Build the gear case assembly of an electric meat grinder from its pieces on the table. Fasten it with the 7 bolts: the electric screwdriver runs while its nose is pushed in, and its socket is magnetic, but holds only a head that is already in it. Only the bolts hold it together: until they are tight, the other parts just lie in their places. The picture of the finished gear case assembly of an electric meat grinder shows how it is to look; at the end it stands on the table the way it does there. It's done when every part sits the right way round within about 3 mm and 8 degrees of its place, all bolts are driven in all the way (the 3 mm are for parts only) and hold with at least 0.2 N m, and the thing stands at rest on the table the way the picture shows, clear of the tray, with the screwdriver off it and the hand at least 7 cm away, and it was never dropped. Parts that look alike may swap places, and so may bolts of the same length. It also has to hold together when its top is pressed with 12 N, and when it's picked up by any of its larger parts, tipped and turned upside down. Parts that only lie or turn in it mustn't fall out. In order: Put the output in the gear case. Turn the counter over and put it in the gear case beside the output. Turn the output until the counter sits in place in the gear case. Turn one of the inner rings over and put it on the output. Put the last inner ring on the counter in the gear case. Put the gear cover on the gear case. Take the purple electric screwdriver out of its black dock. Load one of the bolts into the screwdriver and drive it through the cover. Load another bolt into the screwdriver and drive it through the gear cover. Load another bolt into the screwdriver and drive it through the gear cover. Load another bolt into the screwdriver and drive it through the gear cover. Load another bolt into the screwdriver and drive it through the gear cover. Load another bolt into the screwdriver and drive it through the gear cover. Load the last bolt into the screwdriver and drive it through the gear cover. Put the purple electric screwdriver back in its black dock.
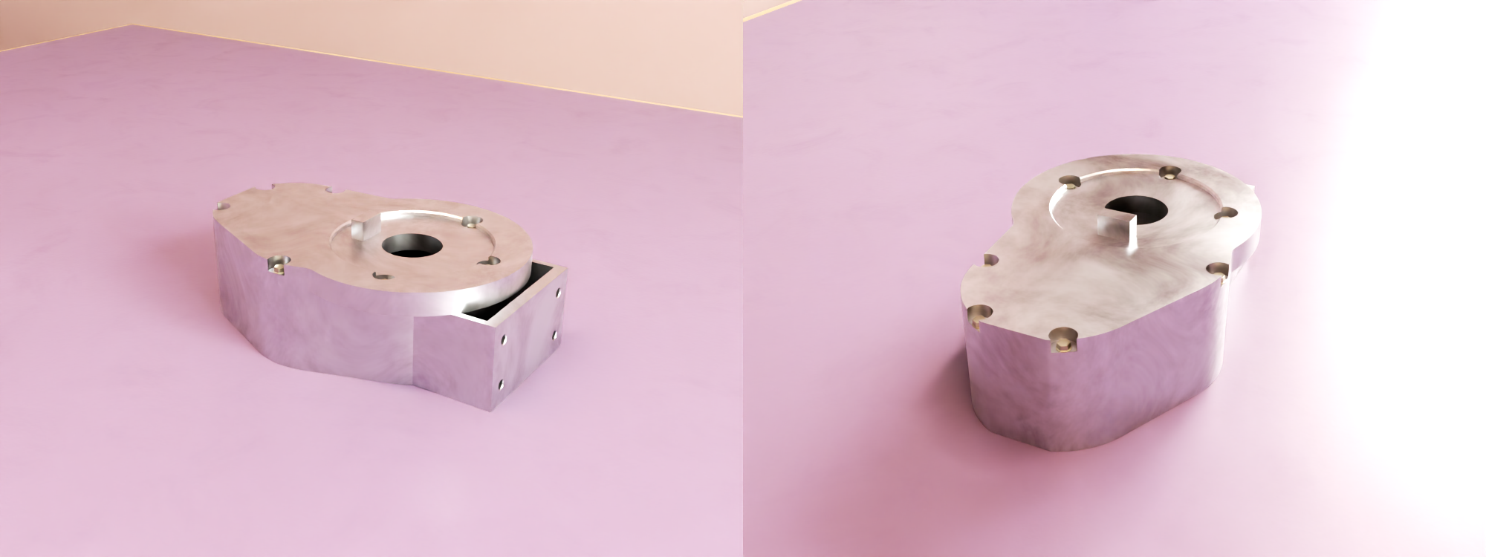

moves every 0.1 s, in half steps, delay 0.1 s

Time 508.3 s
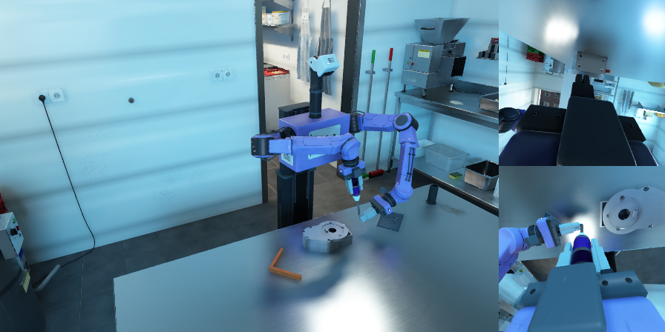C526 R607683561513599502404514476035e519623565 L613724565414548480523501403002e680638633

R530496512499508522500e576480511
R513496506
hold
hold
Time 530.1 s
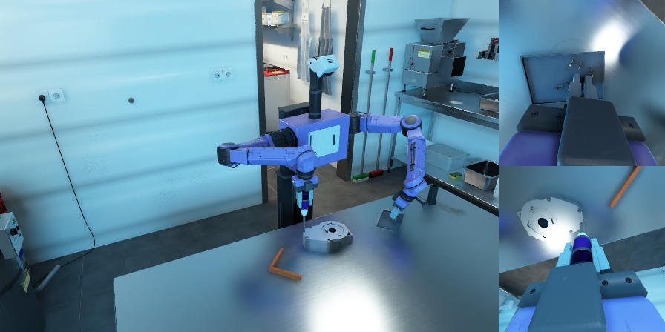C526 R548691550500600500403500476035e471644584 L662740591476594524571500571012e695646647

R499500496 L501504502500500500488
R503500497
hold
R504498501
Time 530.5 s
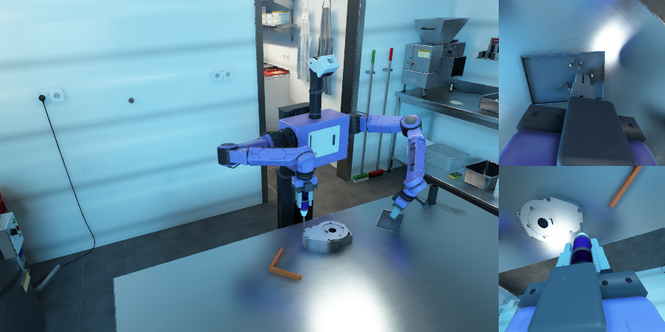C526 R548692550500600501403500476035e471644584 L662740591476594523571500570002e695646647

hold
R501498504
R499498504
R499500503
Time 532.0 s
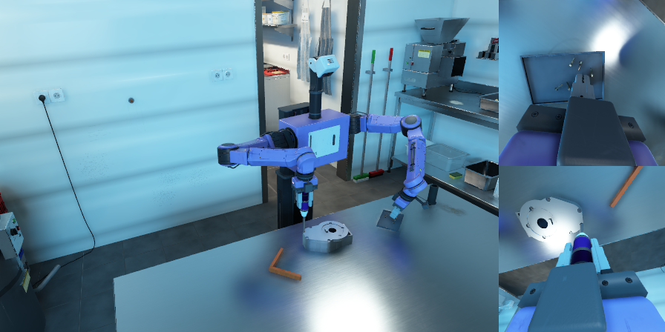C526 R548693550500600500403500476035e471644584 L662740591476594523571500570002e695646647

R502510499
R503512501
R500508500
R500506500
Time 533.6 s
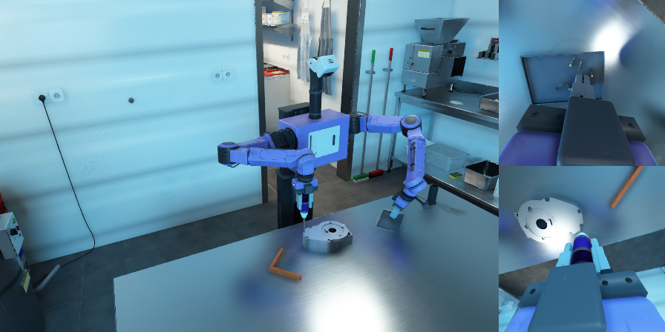C526 R548694550500600500403500476035e471643584 L662740591476594523571500570002e695646647

L499480496500496500500
L498466494499490498500
L492462490495476493500
L486466486491458488500
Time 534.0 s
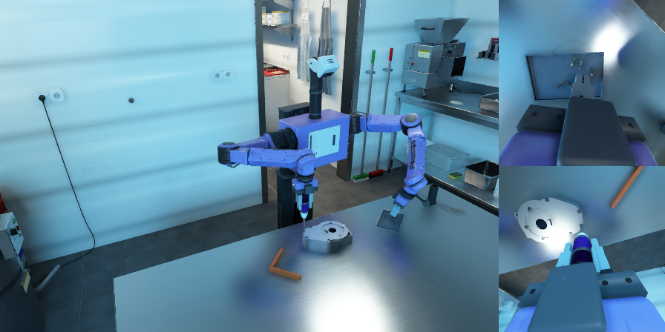C526 R548695550500600500403500476035e471643584 L661736590476595521567500574002e695643648

R500506500 L480476480489438483500e500460513
R500508500 L475484477489422476500
L472490476490414472500
L472492476491410469500e461436474
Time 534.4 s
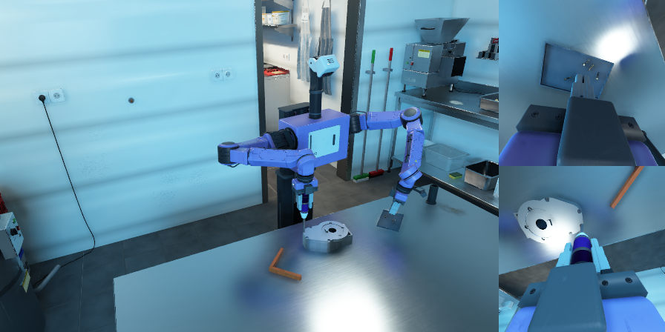C526 R548695550500600500403500477035e471643584 L657732587483598506530499595002e693634649

L473492478495408470500
L474492480502408470500
L474494482505408468500
R500508500 L475496484510408469500
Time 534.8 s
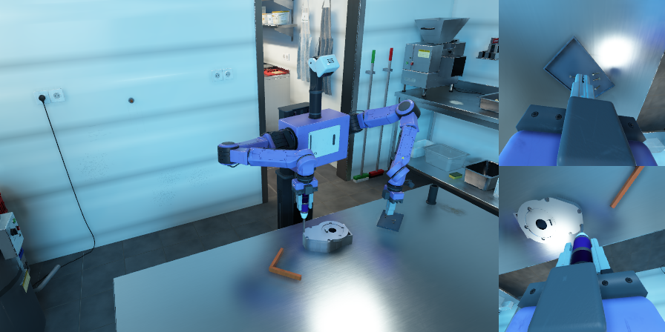C526 R548695550500600500403500476035e471643584 L652731583500600501476499597002e682623641

L476494485512408470500e401470438
L474492488518408472500
L471490489521408475500
L469490490524408478500
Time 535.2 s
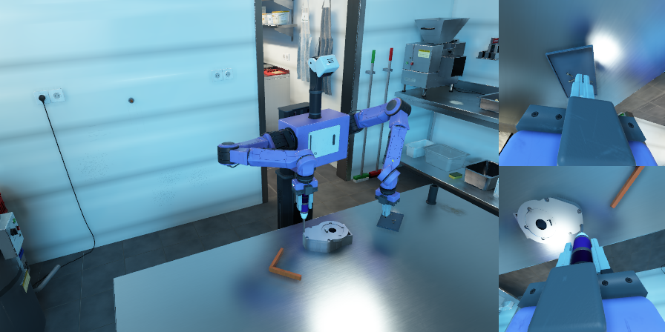C526 R548695550500600500403500476035e471643584 L648729581513598514429499570002e665620631

L464490490525408482500
R500508500 L462490490529408487500e450542461
L458492490531408491500
L458492490530408495500
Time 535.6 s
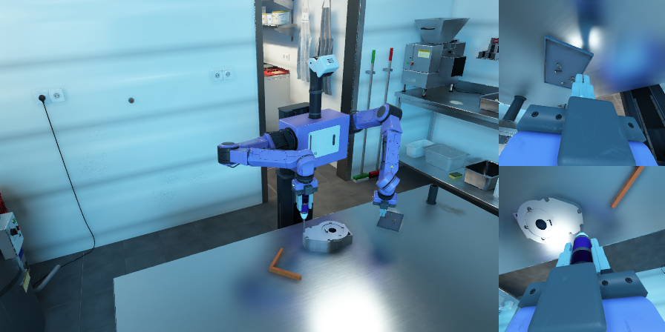C526 R548695550500600500403500476035e471643584 L641728580507593537402499522002e654625624

L455490489532408499500
L455490487531408504500
L454490485531408510500
L453490483528408513500
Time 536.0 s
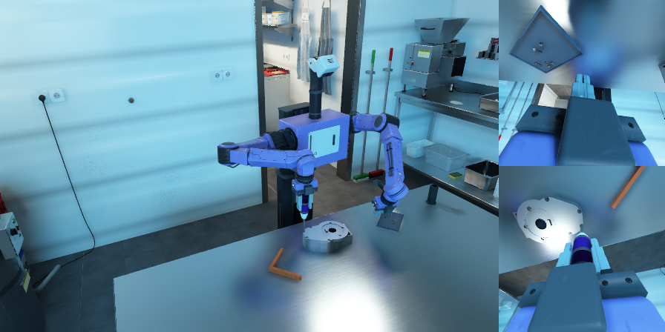C526 R548695550500600500403500476035e471643584 L633726578482584551405499467002e653635620

L454490478528408518500
R500508500 L453488477525408521500
L452490475522408524500e558512519
R500506500 L452492475518408527500
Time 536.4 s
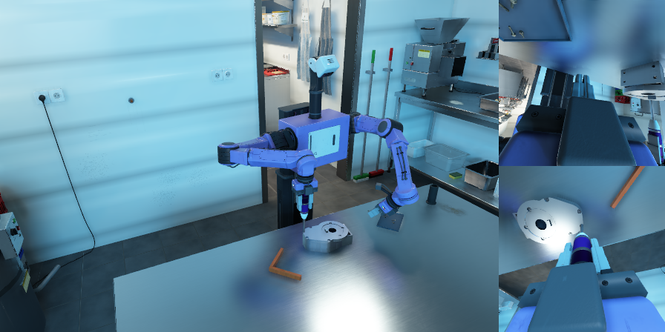C526 R548696550500600500403500476035e471643584 L625724574447573543436499423002e659639621

R500506500 L454496472515408529500
L454496472512406532500
L459498475507410530500
L464500477502416529500
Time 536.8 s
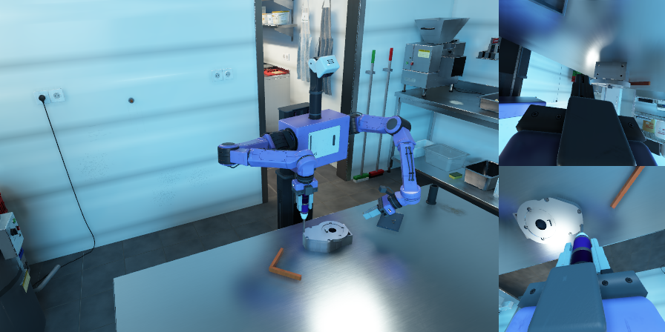C526 R548696550500600500403500476035e471644584 L617723569419558511486500401002e671638627

L472500481500432523500
R500508500 L479502484500450517500
L490502489499468509500
hold
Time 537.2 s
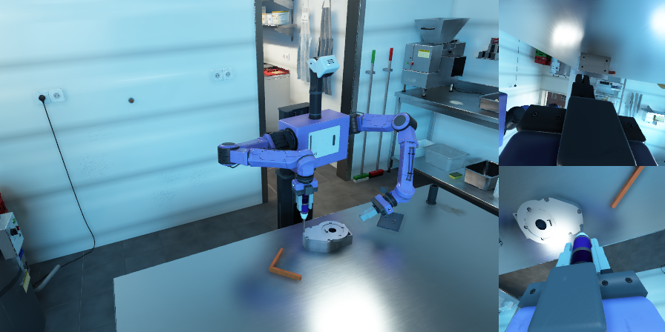C526 R548696550500600500403500476035e471644584 L613723566414548483520500402002e679638632

hold
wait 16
R500506500
R500502500
R500496500
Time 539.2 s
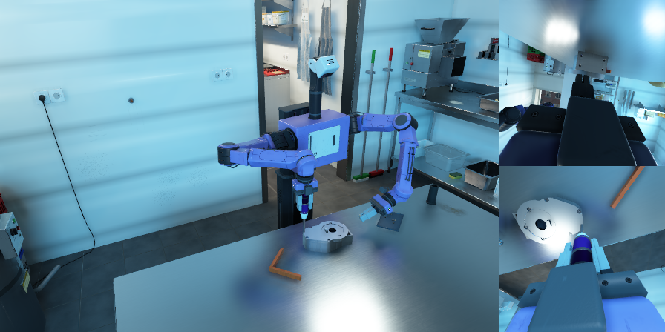C526 R548696550500600500403500476035e471644584 L613723566414548480522500402002e680638633

R500486500
R502474499
R510464503
R524454506
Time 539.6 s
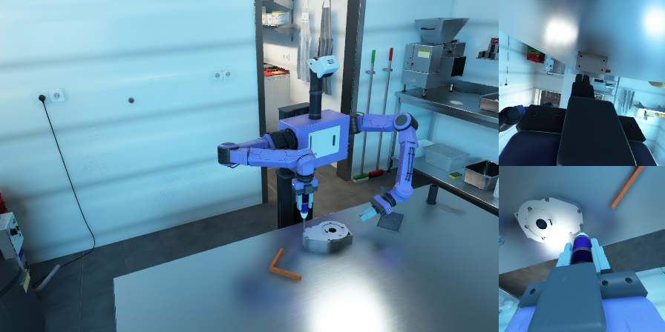C526 R548693550500600501403500476035e471643584 L613724565414548481522500402002e680638633

R549458512
R573466514 L501500502
R598480518500502500500
R613488525e589434453
